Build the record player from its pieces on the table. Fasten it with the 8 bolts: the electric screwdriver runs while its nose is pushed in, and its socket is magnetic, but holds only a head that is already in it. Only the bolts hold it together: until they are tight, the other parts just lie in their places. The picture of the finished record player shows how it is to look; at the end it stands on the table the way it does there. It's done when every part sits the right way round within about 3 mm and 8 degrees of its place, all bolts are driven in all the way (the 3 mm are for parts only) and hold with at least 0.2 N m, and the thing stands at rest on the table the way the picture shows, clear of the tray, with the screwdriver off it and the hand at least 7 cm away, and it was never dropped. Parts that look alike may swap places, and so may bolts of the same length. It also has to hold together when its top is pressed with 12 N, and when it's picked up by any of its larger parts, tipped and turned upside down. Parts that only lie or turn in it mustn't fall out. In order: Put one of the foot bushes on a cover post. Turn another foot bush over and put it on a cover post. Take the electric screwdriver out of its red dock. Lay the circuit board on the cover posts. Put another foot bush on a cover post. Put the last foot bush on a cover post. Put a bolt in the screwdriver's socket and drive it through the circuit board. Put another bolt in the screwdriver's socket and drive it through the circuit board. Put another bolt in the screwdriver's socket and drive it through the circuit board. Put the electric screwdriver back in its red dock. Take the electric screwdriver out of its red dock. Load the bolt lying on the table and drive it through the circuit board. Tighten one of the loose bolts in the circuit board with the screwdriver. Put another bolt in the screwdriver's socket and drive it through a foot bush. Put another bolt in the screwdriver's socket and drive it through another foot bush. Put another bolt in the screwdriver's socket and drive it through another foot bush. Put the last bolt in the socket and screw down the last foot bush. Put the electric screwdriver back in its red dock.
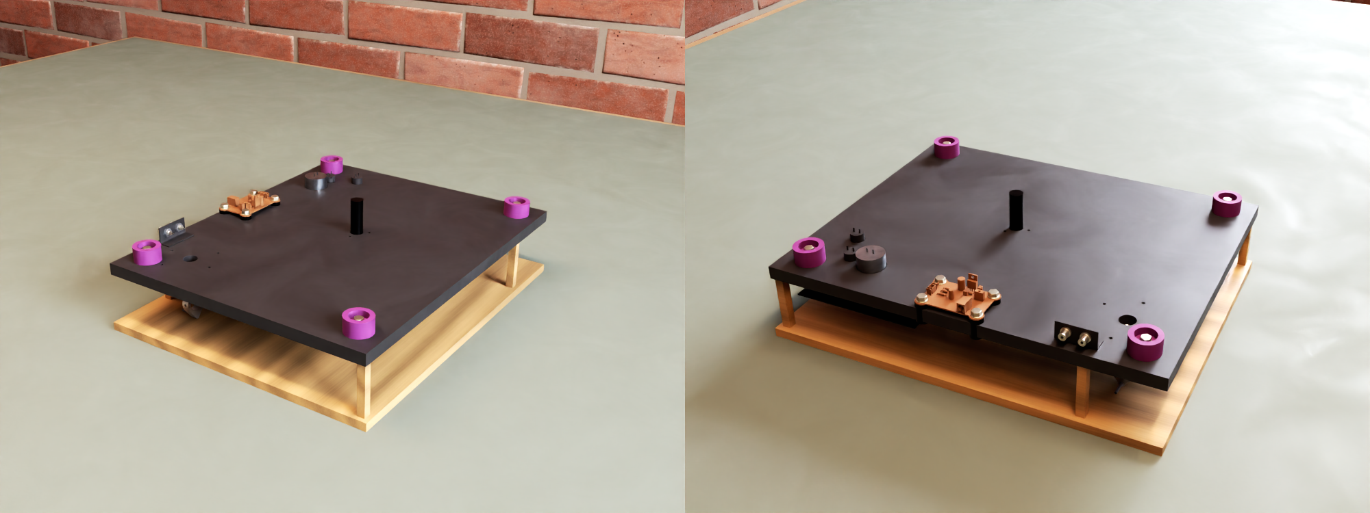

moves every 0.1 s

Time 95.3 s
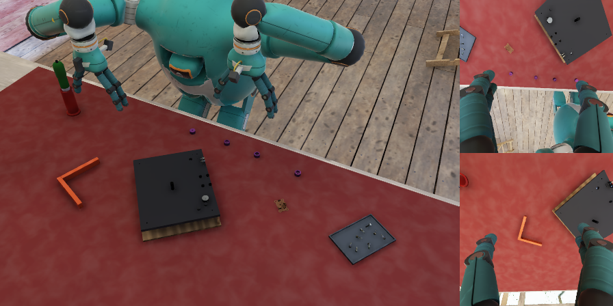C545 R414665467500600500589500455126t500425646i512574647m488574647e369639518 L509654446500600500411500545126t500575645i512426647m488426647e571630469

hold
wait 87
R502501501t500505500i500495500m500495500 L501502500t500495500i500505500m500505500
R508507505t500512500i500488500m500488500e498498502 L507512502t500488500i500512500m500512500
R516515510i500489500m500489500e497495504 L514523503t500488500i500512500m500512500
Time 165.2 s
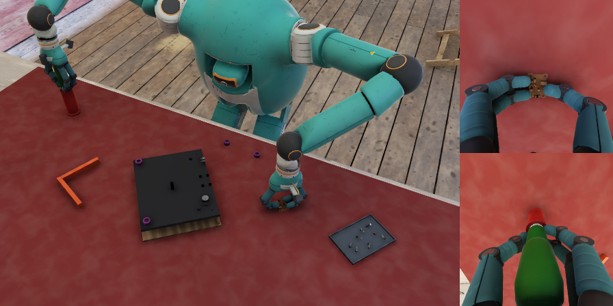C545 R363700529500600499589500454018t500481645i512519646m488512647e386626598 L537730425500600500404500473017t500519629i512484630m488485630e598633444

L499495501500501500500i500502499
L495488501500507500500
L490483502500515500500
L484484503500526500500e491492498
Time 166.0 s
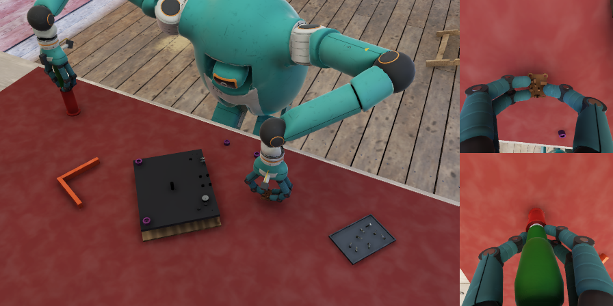C545 R363700529500600499589500454018t500481645i512519646m488512647e386627598 L525721428500600500409500542017t500519629i512484630m488485630e591630441

L475493505500542500500
L475492505500542500500
L476493505501541500500
L475492505500541500500e479497495
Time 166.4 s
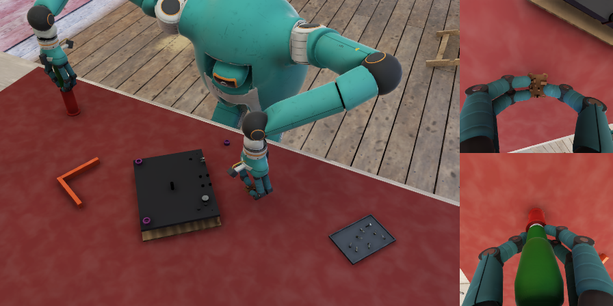C545 R363700529500600499589500454018t500481645i512519646m488512647e386626598 L515718430500600500452500588017t500519629i512484630m488485630e582629438

L475493506500542500500
L474492506500542500500
Rm500481491 L474491505500541500500e478498495
L475493506500542500500
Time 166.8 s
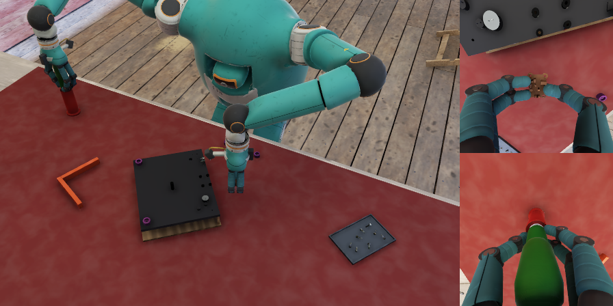C545 R363700529500600499589500454018t500481645i512519646m488512647e386626598 L504714432500600500514500599017t500519629i512484630m488485630e573628436

L474494506500542500500
L475494506500541500500e478501498
L475492506500541500500
L474492506500542500500
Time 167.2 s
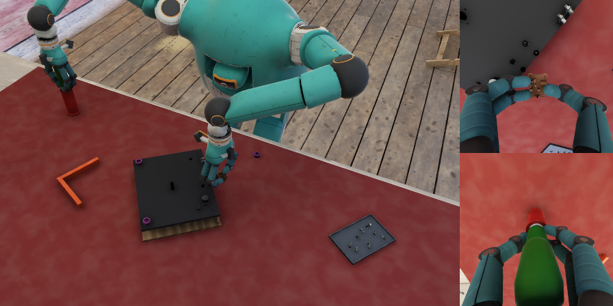C545 R363700529500600499589500454017t500481645i512519646m488512647e386627598 L493711435500600500570500571017t500519629i512484630m488485630e563629435

L474493504500541500500e478501499
L479502504500534500500
L485510503500525500500
L492513501500514500500
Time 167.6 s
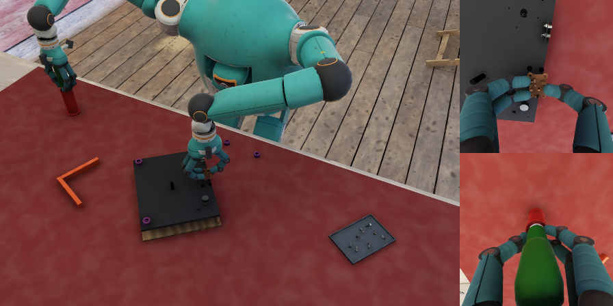C545 R363700529500600499589500454017t500481645i512519646m488512646e386627598 L484712437500600500596500527017t500519629i512484630m488485630e555631434

L497511500
L499507500m500502499
L500503500
hold
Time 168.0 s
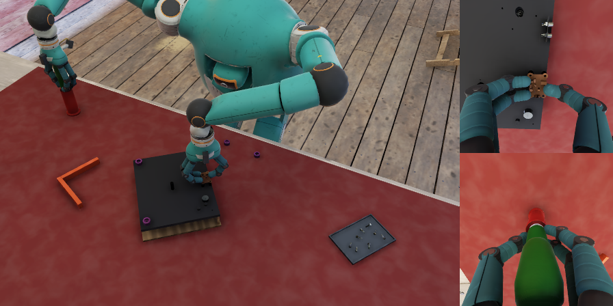C545 R363700529500600499589500454017t500481645i512519646m488512646e386627598 L483715437500600500597500523017t500519629i512484630m488485630e554633434

hold
L499500500
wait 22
Li500502500
hold
hold
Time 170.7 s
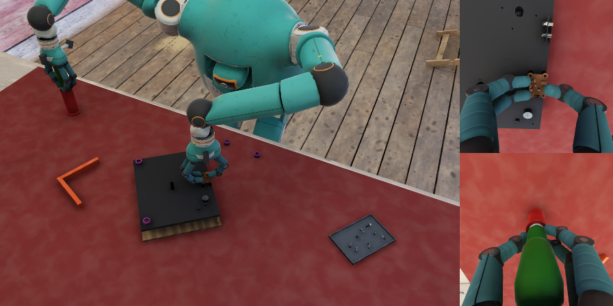C545 R363700529500600499589500454017t500481645i512519646m488512646e386627598 L483715437500600500597500523017t500519629i512484631m488485630e554633434

hold
Lt500497499i500502499m500502500
hold
hold
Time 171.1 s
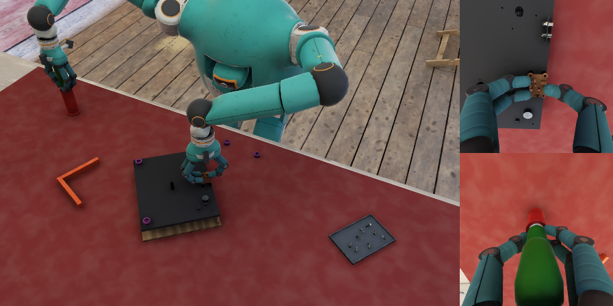C545 R363700529500600499589500454017t500481645i512519646m488512646e386627598 L483715437500600500597500523017t500519630i512484631m488485631e554633434

hold
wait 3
L499502500501502499500
L498505500501503499500m500502499
L498505499
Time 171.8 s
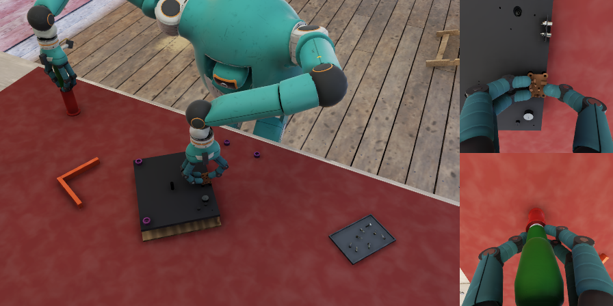C545 R363700529500600499589500454017t500481645i512519646m488512646e386627598 L483716437501600501598499521017t500519630i512484631m488485631e553633433

L499504499500501500500
L499503500
L499502500t500498499
Lt500499500i500501500m500501500
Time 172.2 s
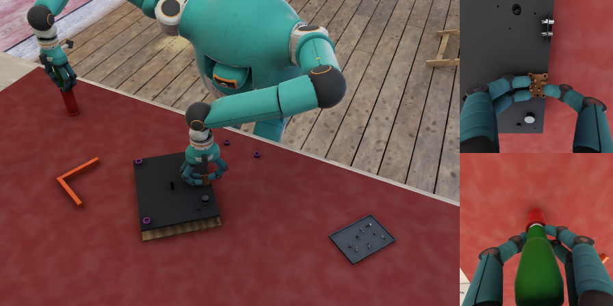C545 R363700529500600499589500454017t500481645i512519646m488512646e386627598 L483717437501600501598499520017t500519630i512484631m488485631e553634433

L500501500t500501500i500499500m500499500
Lt500502500i500498500m500498500
Lt500504500i500496500m500496500
Lt500505500i500495500m500495500
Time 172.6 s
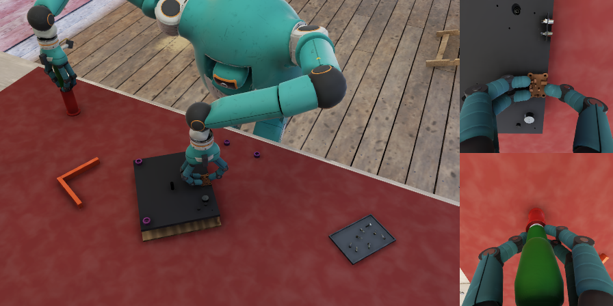C545 R363700529500600499589500454017t500481645i512519646m488512646e386627598 L483717437501600501598499520020t500521630i512483630m488484630e553634433

Lt500503500i500495501m500495501
Li500495501m500495501
Li500497500m500497500
Lt500499500i500499500
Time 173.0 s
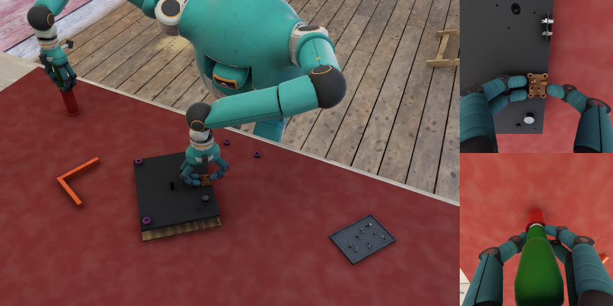C545 R363700529500600499589500454017t500481645i512519646m488512646e386627598 L483717437501600501598499520029t500524630i512478631m488478631e553634433

hold
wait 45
L499499500
L499497500
L499494500
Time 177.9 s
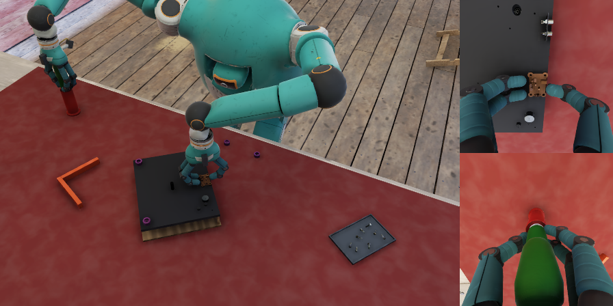C545 R363700529500600499589500454017t500481645i512519646m488512646e386627598 L483716437501600501598499520028t500523630i512478631m488478631e553634433

L499492500
L500488504t500499500i500501500m500501500
L503483513t500497499i500502499m500502499e504486504
L507481524i500502499
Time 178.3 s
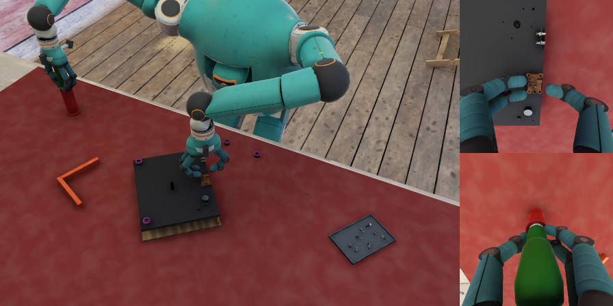C545 R363700529500600499589500454017t500481645i512519646m488512646e386627598 L484710441500600500598499520025t500521629i512479630m488479630e554630434

L512484537i500502499
L515489547t500501500i500501500m500500501
L515497550i500500501m500500501e501488503
L514506550
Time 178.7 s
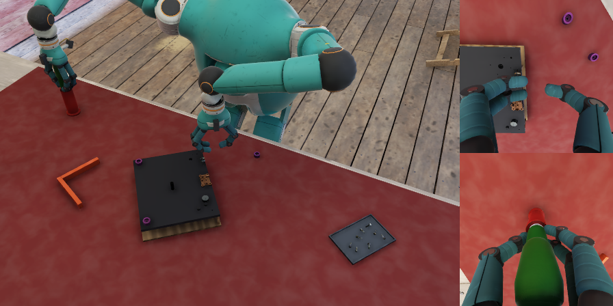C545 R363700529500600499589500454017t500481645i512519646m488512646e386627598 L490706461500600500598500520025t500521629i512480631m488479631e557625436

L514517549
L515525548e482506500
Re500502500 L514527545
L512527540500500500500
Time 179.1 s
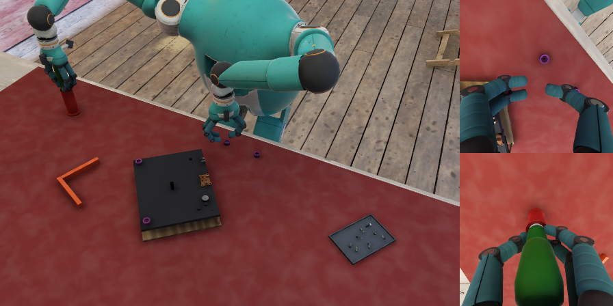C545 R363700529500600499589500454017t500481645i512519646m488512646e386627598 L497717482500600500598500520025t500522629i512479631m488479631e548626436

L507526529
L504524518
L501515507
L500508502
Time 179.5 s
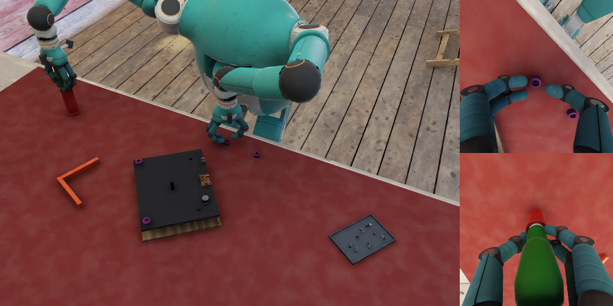C545 R363700529500600499589500454017t500481645i512519646m488512646e386627598 L499726488501600500598499520025t500522629i512479631m488479631e539632436

hold
hold
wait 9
L499501499
L498504499500500501500
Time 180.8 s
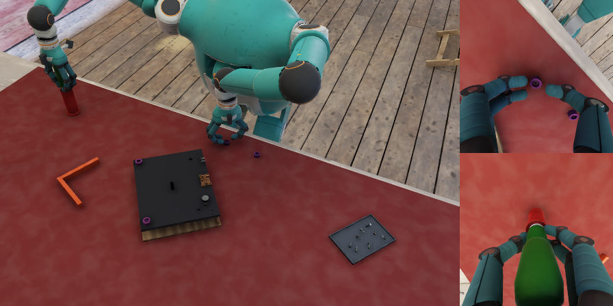C545 R363700529500600499589500454017t500481645i512519646m488512646e386627598 L499726488500600500598500520025t500522629i512479631m488479631e539633436

L498506500
L499506500
L500506500
L500506500
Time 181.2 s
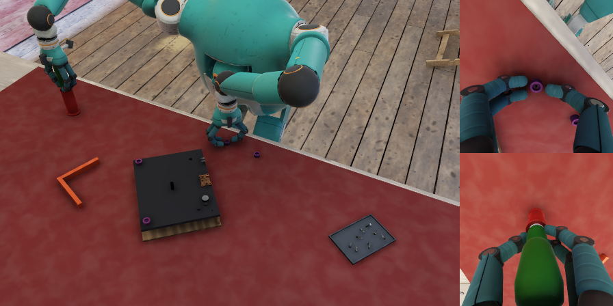C545 R363700529500600499589500454017t500481645i512519646m488512646e386627598 L499729488500600500598500520025t500522629i512479631m488479631e539635435

L500504500
L499502500
hold
hold
Lt500495500i500505500m500505500
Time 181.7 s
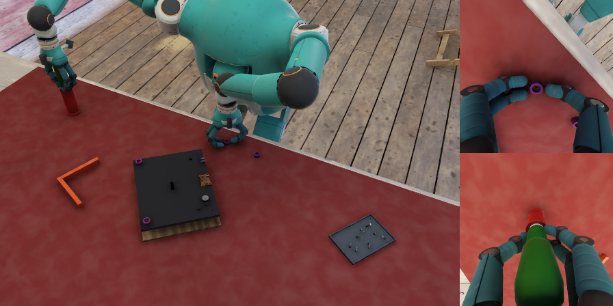C545 R363700529500600499589500454017t500481645i512519646m488512646e386627598 L499730488499600500598500520025t500522629i512480631m488480631e538636435

hold
Li500505500m500505500
Lt500497500i500505500m500505500
Li500505500m500505500
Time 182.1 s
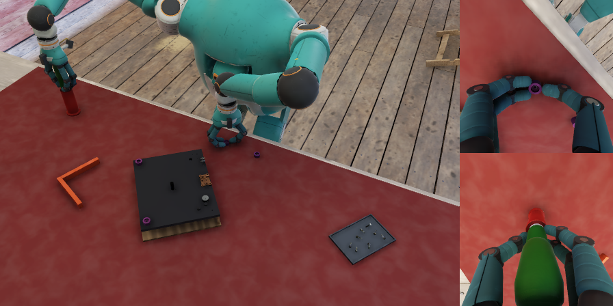C545 R363700529500600499589500454017t500481645i512519646m488512646e386627598 L499730488499600500598500520014t500516629i512486631m488486631e538636435

Lt500497500i500505500m500505500
Lt500501499i500501499m500500499
L500500500t500499499i500501499m500501499
hold
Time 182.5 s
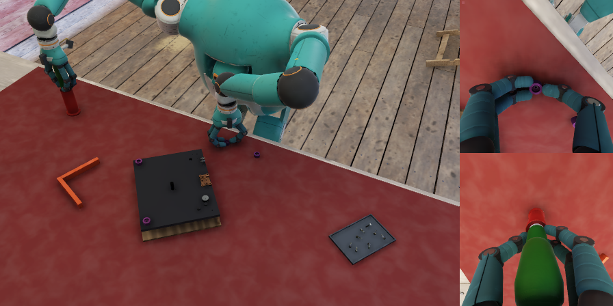C545 R363700529500600499589500454017t500481645i512519646m488512646e386627598 L499730488499600500598501520012t500517629i512487631m488487631e538636435

Lt500497499i500502499m500502499
hold
hold
hold
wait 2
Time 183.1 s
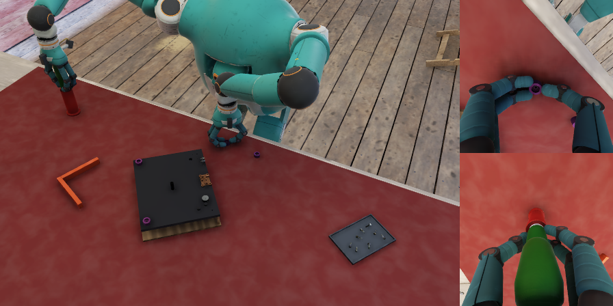C545 R363700529500600499589500454017t500481645i512519646m488512646e386627598 L499730488499600500598500520011t500516629i512487631m488487630e538636435

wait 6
L499498500
L499496500
L498489498
L496481495500498500500
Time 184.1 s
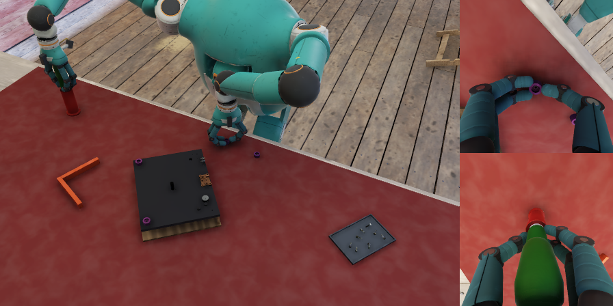C545 R363700529500600499589500454017t500481645i512519646m488512646e386627598 L499727488499600500598501520011t500516629i512487631m488487630e539634435

L490472489500495499500
L482465482500493499500
L477465476500491500500
L474469472500489500500e509483505
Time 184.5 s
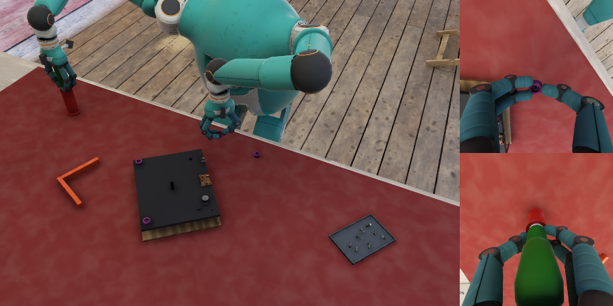C545 R363700529500600499589500454017t500481645i512519646m488512646e386627598 L492713480500600500595500530011t500516629i512487631m488487630e545626437

L471479468500487500500
L467491465500486500500
L471505470500488500500
L480516479500491500500e487509499
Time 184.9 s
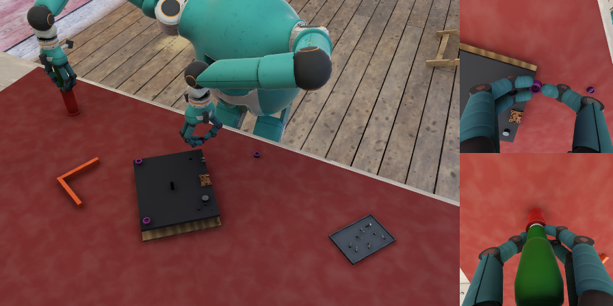C545 R363700529500600499589500454017t500481645i512519646m488512646e386627598 L479709467500600501588500548011t500516629i512488631m488487630e543626437

L489518489499495500500
L496514497
L500509500
hold
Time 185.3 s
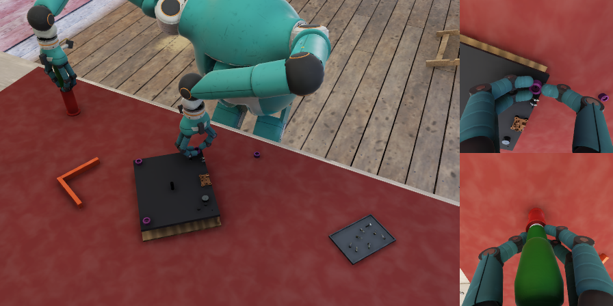C545 R363700529500600499589500454017t500481645i512519646m488512646e386627598 L476715464500600500585500552011t500516629i512488631m488487630e540628437

hold
hold
hold
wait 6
L499501500499500501500
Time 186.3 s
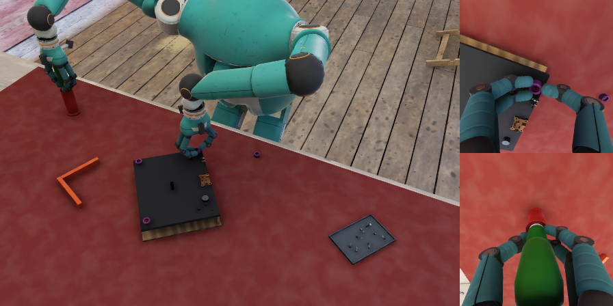C545 R363700529500600499589500454017t500481645i512519646m488512646e386627598 L476715464500600500586501552011t500516629i512488631m488487630e540628437

L499503501495500504500
L499505501493500506500
L499504501495500504500
L499503500i500502499
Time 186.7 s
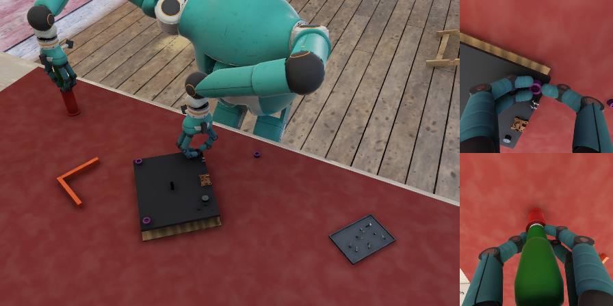C545 R363700529500600499589500454017t500481645i512519646m488512646e386627598 L476716464493599492585510551011t500516629i512488631m488487630e540628437

L499502500
L500502500t500499500
Li500501500m500501500
Lt500501500i500499500m500499500
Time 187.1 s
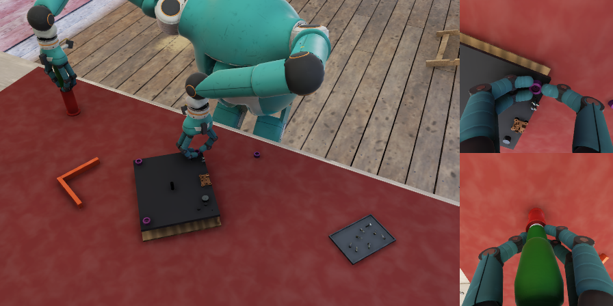C545 R363700529500600499589500454017t500481645i512519646m488512646e386627598 L476717464493599492585510551011t500516629i512487631m488487631e540628437

Lt500503500i500497500m500497500
Lt500504500i500496500m500496500
Lt500504500i500496500m500496500
Ri500480492m500487495 Lt500502500i500496500m500496500
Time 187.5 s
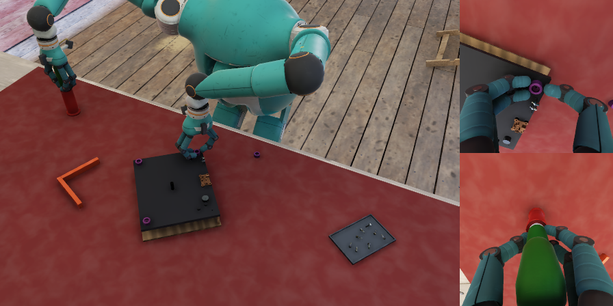C545 R362700529500600499589500454012t500484644i512519646m488507645e386627598 L476717464494599492585510551020t500520629i512483631m488483631e540628437

hold
hold
hold
hold
hold
Rm500488494
hold
hold
Rm500488495
hold
Ri500479492
hold
hold
hold
hold
Rm500489495
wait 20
Ri500479491m500490496
hold
hold
hold
hold
R502504502 L499498500
R502498502500500500500e502489500 L499492500e504506496
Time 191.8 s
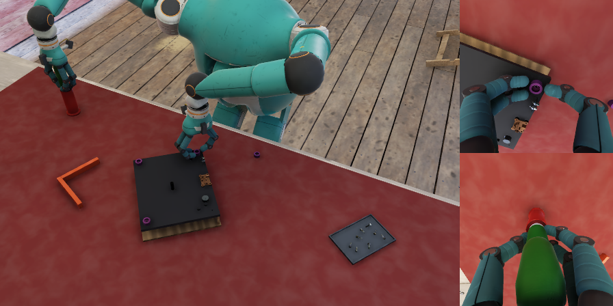C545 R362700528500600499589500454012t500484644i512519646m488507645e386627598 L476716464494599492585509551022t500520629i512481631m488481631e540628437

R502489502e502479500 L499484499e508507495
R502478502i500478491e502474501 L500477499499500501500
R501469500499500501500e501472502 L501472500e507490502
R500466500e499471503 L500469500499500500500
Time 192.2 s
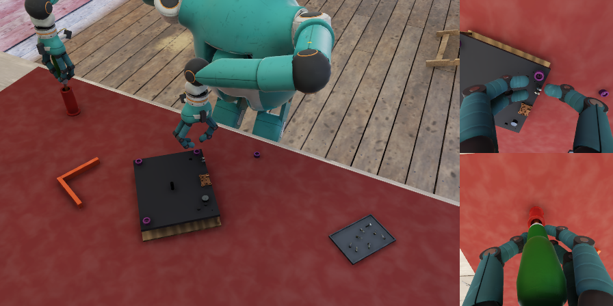C545 R363689529499600498589500454012t500484644i512519646m488507645e387616599 L476704464493599491585511551022t500520629i512481631m488481631e544626436

R499465500e497472504 L500468499e508482508
R500467500e494475505 L500468500e509480511
R501470500500500500500e492481506 L501472501500500500500e509480515
R500476500e491489506 L500477501e509484518
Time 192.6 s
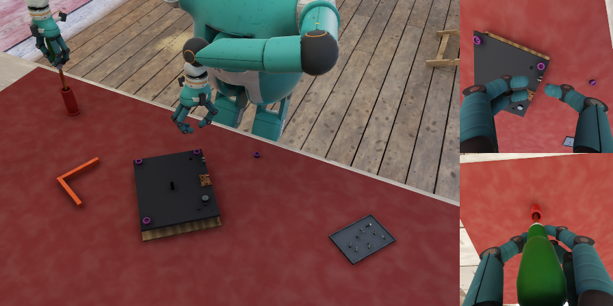C545 R363675529499600498589500454012t500484644i512519646m488507645e387606600 L476690464493599490585511551022t500520629i512481631m488481631e547616439

R500484501e490497504 L500485501e509492518
R500494500501500499500e491503501 L500495501502500499500e508501516
R500502499502500499500 L501504501e505510512
hold
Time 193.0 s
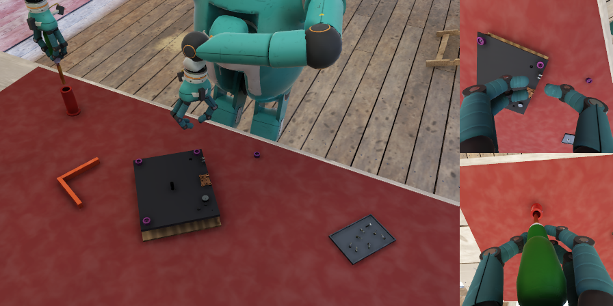C545 R363673529500600500589500454012t500484644i512519646m488507645e385606601 L476688464494599492585510551022t500520629i512481631m488481631e549615444

L500504500
L500501500
hold
L500497500500500500500
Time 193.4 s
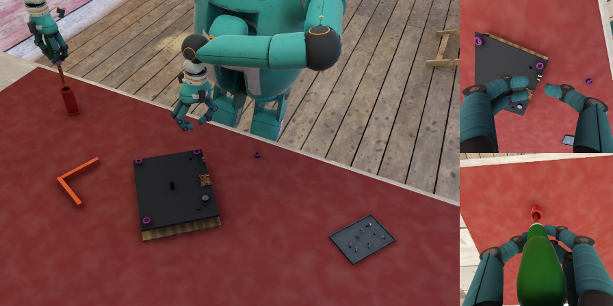C545 R363674529500600500589500454012t500484644i512519646m488507645e384608601 L476689464494600492585509551022t500520629i512481631m488481631e549617445

hold
R500499500
hold
hold
hold
hold
hold
Ri500477490
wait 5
Rm500491496
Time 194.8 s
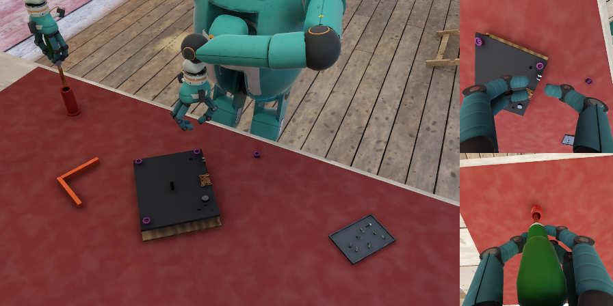C545 R363674529500600500589500454012t500484644i512519646m488507645e384608601 L476689464494600493585509551022t500520629i512481631m488481631e549617445

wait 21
Rt500521490
hold
hold
hold
hold
hold
hold
hold
hold
Ri500476489
hold
hold
hold
Rm500492497
hold
L507504501t500501500i500498500m500498500
L518511503501500500500
L529518506501500499500m500499500
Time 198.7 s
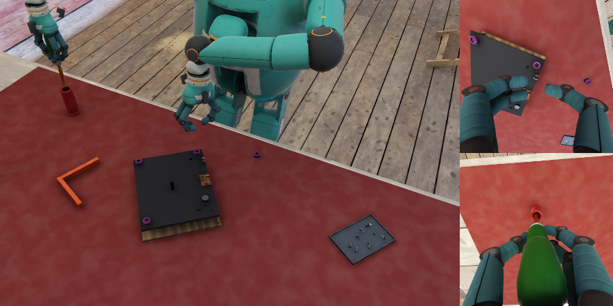C545 R363674529500600500589500454012t500484644i512519646m488507646e384608601 L480691465494600493585509551024t500521629i512480631m488480631e552618444

L539525508502500498500
L543528509
L543528509502500499500
L542528509502500498500
